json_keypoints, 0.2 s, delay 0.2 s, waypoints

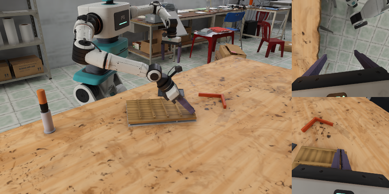R 638 -349 46, 60 30 -74, 43 -90 -1, 6. L 376 299 62, 0 1 -100, -97 23 0, 116. Base. Camera 751 -1279 580, -30 84 -45, 94 34 0
{"right": {"points": [565.6, -385.2, 135.1, 632.2, -337.4, 46.5, 643.5, -360.8, 46.2]}, "left": {"points": [375.3, 298.6, 182.2, 309.7, 315.1, 62.0, 441.7, 283.3, 62.4]}, "base": [0.0, 0.0, 0.000]}

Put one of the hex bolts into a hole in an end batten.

{"right": {"points": [565.4, -384.9, 131.4, 633.5, -340.0, 42.9, 642.3, -358.0, 42.8]}, "left": {"points": [376.1, 297.5, 182.0, 310.6, 314.8, 61.9, 442.4, 282.0, 62.1]}}
